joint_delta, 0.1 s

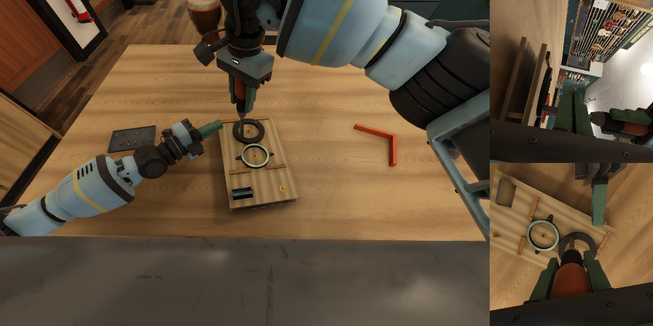R joints 122 7 -79 75 -89 99 -72, 545 13 190, -2 5 -100, 65 76 3, 36. L joints 65 47 -60 108 64 2 -102, 560 86 94, 62 -78 0, 0 0 100, 2. Torso joints 351. Base. Camera 199 1 476, 51 1 -86, 1 -100 0

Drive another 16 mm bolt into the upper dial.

R493504504491505496491490 L503499497498500501501498 B500500500
